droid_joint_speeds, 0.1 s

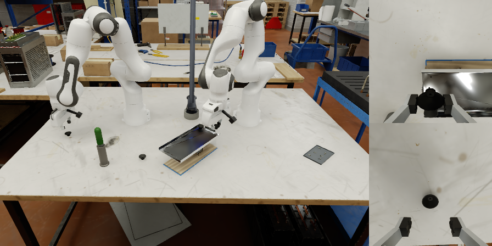R joints -20 14 -38 153 28 18 -170, 244 -724 76, 0 0 -100, 100 -6 0, 58. L joints -21 -15 64 158 26 31 68, 360 123 150, 1 0 -100, 75 -66 0, 37. Camera 1457 -22 805, -86 -1 -51, -2 100 0

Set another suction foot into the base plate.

[0.00, 0.00, -0.01, 0.00, 0.00, 0.00, 0.00, 0.27, -0.14, 0.14, 0.12, 0.02, -0.12, -0.14, 0.09, 0.62]
